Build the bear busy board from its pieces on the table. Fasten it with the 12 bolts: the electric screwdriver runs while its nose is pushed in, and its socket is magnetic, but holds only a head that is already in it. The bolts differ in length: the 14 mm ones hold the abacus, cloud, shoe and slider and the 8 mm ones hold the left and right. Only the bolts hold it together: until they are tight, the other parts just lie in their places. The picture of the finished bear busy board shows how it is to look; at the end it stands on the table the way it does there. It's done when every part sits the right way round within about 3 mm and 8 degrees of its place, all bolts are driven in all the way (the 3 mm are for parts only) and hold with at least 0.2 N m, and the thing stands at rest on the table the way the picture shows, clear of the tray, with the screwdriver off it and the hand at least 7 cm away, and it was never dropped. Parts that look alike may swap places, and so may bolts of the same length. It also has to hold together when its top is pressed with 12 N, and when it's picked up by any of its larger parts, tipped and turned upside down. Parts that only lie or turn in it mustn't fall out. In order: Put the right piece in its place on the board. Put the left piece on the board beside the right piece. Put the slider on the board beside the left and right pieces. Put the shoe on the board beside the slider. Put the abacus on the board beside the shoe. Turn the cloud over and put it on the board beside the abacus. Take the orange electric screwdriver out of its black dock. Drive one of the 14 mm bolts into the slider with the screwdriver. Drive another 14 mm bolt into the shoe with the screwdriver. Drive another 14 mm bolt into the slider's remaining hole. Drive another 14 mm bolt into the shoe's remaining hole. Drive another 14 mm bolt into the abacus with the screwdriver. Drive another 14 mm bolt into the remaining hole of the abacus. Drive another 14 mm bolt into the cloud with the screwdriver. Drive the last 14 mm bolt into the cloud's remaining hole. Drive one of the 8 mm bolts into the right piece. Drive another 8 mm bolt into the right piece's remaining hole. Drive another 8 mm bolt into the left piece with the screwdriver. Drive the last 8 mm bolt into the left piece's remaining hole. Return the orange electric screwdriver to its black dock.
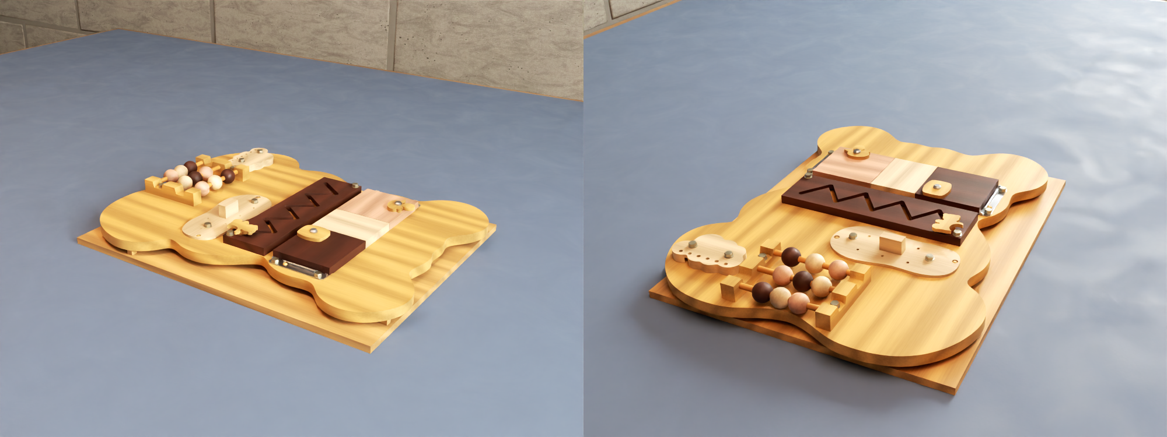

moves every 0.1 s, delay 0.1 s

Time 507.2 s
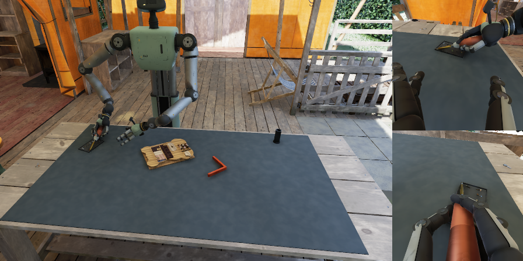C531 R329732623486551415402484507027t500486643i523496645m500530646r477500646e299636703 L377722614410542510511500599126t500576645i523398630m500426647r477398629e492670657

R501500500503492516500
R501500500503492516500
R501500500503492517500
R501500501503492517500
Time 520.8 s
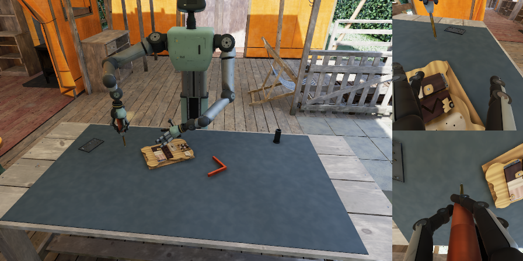C531 R389697585497599489600503497027t500486643i523496645m500531646r477500645e371616660 L448722606410542509510500599126t500576645i523398630m500426647r477398629e567670650

B499566501
B499564502
B500559501
B500555501
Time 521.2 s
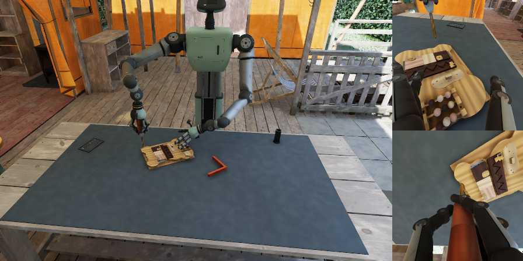C531 R419697582497599489600503498027t500486643i523496645m500531646r477500645e399616657 L477722603410542509510500600126t500576645i523398630m500426647r477398629e595670648

B499549501
B499543501
B500536500
B500529500
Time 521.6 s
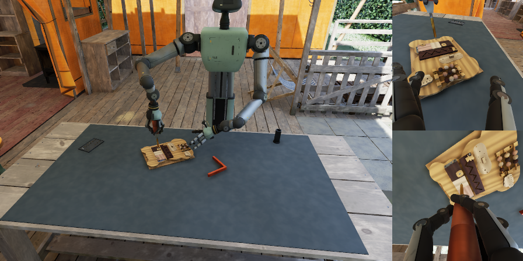C531 R440697580497599489600503498027t500486643i523496645m500531646r477500645e418616655 L498722601410542509510500600126t500576645i523398630m500426647r477398629e615670646

B500521501
B500513501
hold
hold
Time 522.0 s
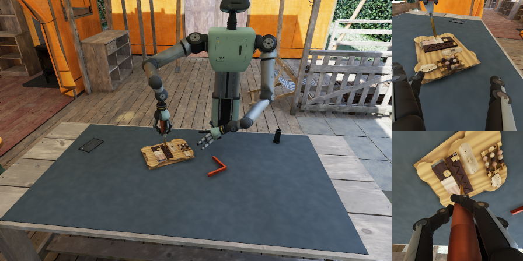C531 R448697579497599489600503498027t500486643i523496645m500531646r477500645e425616654 L507722600410542509510500600126t500576645i523398630m500426647r477398629e621670646

hold
hold
hold
hold
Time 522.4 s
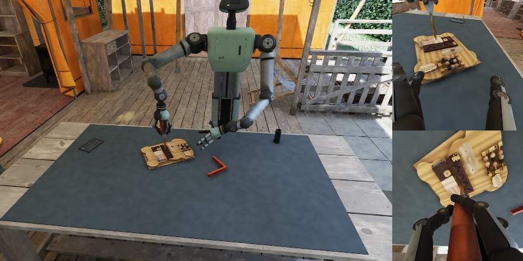C531 R447697579497599489600503498027t500486643i523496645m500531646r477500645e425616654 L506722600410542509510500600126t500576645i523398630m500426647r477398629e621670646

hold
hold
hold
hold
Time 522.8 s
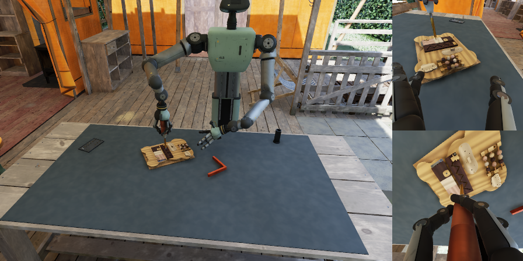C531 R448697579497599489600503498027t500486643i523496645m500531646r477500645e425616654 L506722600410542509510500600126t500576645i523398630m500426647r477398629e621670646

hold
hold
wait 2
R502497504
R503497508
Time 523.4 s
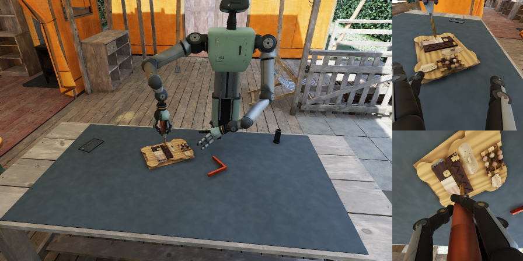C531 R448697580497599489600503498027t500486643i523496645m500531646r477500645e425616654 L506722600410542509510500600126t500576645i523398630m500426647r477398629e621670646

R504496516499500501500e493490509
R506495526e488482515
R508495536499500501500e485478521
R509496543499500501500
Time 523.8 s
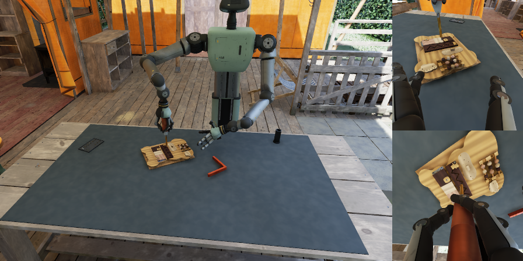C531 R450696590496599488600504498027t500486643i523496645m500531646r477500645e420609661 L506722600410542509510500600126t500576645i523398630m500426647r477398629e621670646

R509497540499500500500
R509500532499500500500
R507504523
R505507515
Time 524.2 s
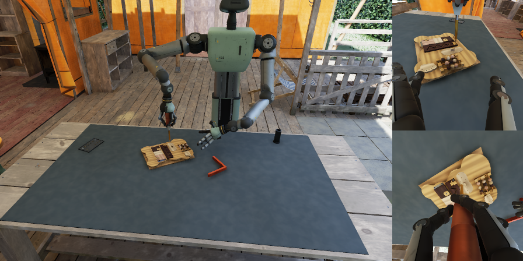C531 R453697604495599486600505498027t500486643i523496645m500531646r477500645e416606671 L506722600410542509510500600126t500576645i523398630m500426647r477398629e621670646

R504507508
R502505505500500500500
R501502502
hold
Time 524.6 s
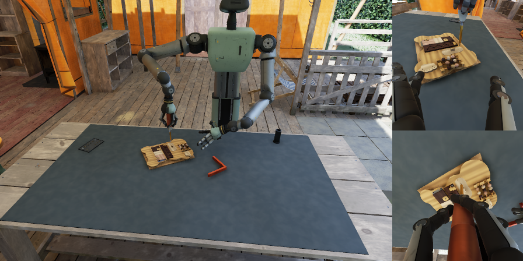C531 R454700606495599486600505498027t500486643i523496645m500531646r477500645e416606672 L506722600410542509510500600126t500576645i523398630m500426647r477398629e621670646

hold
R501498501
hold
hold
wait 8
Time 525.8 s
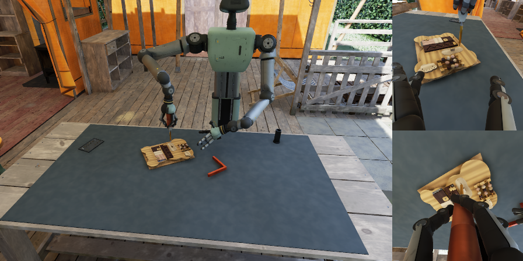C531 R454700606495599486600505498027t500486643i523496645m500531646r477500645e416606672 L506722600410542509510500600126t500576645i523398630m500426647r477398629e621670646

hold
hold
hold
hold
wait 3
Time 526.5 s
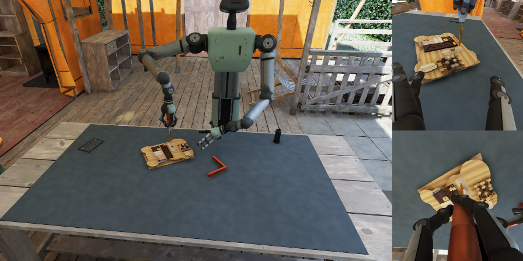C531 R454700606495599486600505498027t500486643i523496645m500531646r477500645e416606672 L506722600410542509510500600126t500576645i523398630m500426647r477398629e621670646

hold
hold
hold
hold
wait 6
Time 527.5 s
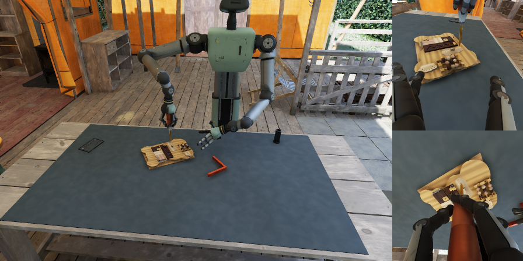C531 R454700606495599486600505498027t500486643i523496645m500531646r477500645e416606672 L506722600410542509510500600126t500576645i523398630m500426647r477398629e621670646

hold
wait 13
R503500500500500502500
R506504498500500506500e506507484
R510506497500500508500
